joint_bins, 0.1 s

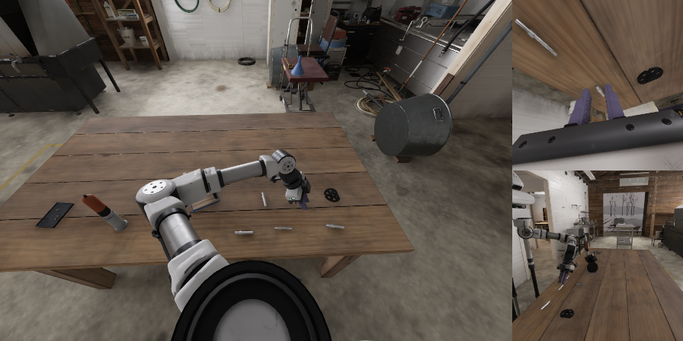R joints -45 77 98 116 86 66 43, 614 -211 861, -17 -46 -87, 93 -36 1, 24. Torso joints 681. Base. Camera 248 -4 1471, 67 -3 -75, -5 -100 0

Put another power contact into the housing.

120 113 135 131 134 116 127 67 129 128 128 128
